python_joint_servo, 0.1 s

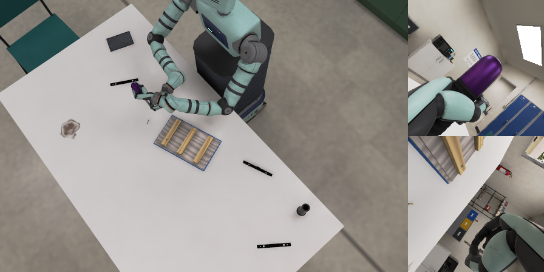R joints 61 17 -62 96 7 -93 25, 583 18 161, 81 -51 -29, 53 84 -1, 0, tips 15 34 91, 16 44 92, 6 36 59. L joints 50 18 -20 89 96 -31 54, 593 -39 333, -11 -98 18, -99 11 -6, 0, tips 31 -52 87, 17 -28 64, 5 -27 62. Torso joints 219. Base. Camera 833 875 1909, -19 -29 -94, -76 65 -5
right.servo_j([1.056, 0.299, -1.087, 1.676, 0.126, -1.615, 0.441])
right.gripper.move(0.000)
right.move_thumb(0.015, 0.034, 0.091)
right.move_index(0.016, 0.044, 0.092)
right.move_middle(0.006, 0.036, 0.059)
left.servo_j([0.872, 0.319, -0.349, 1.548, 1.684, -0.542, 0.949])
left.gripper.move(0.000)
left.move_thumb(0.031, -0.052, 0.087)
left.move_index(0.017, -0.028, 0.064)
left.move_middle(0.005, -0.027, 0.062)
torso.move(0.219)
base.move(0.000, 0.000, 0.000)

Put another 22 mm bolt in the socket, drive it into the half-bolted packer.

right.move_thumb(0.015, 0.035, 0.090)
right.move_index(0.017, 0.042, 0.090)
left.servo_j([0.868, 0.319, -0.355, 1.553, 1.672, -0.539, 0.953])
left.move_thumb(0.028, -0.063, 0.080)
left.move_index(0.018, -0.038, 0.041)
left.move_middle(0.005, -0.036, 0.045)
